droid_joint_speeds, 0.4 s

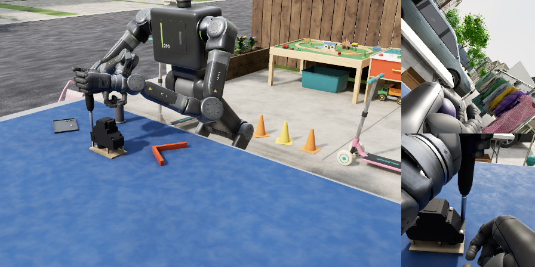R joints 45 22 -64 123 12 -89 99, 423 31 881, 13 51 -85, 97 -26 0, 0, tips 18 37 107, 19 57 108, 6 43 74, -10 40 66, -21 40 59. L joints 31 14 -34 102 -1 -19 114, 575 -16 1040, 38 -92 10, -91 -39 -14, 0, tips 36 -63 103, 20 -36 69, 6 -35 69, -9 -31 65, -22 -32 60. Torso joints 272. Base. Camera 1397 1328 1423, -69 -62 -38, -66 75 0

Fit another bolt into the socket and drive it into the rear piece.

[0.00, 0.00, 0.00, 0.00, 0.00, 0.00, 0.00, 1.00, 0.000, 0.000, 0.000, 0.000, 0.000, 0.000, 0.000, 0.000, 0.000, 0.000, 0.000, 0.000, 0.000, 0.000, 0.000, 0.01, 0.01, 0.00, 0.01, 0.01, -0.02, 0.00, 1.00, 0.000, 0.000, 0.000, 0.000, 0.000, 0.000, 0.000, 0.000, 0.000, 0.000, 0.000, 0.000, 0.002, 0.002, -0.004, 0.000, 0.000, 0.000, 0.000]
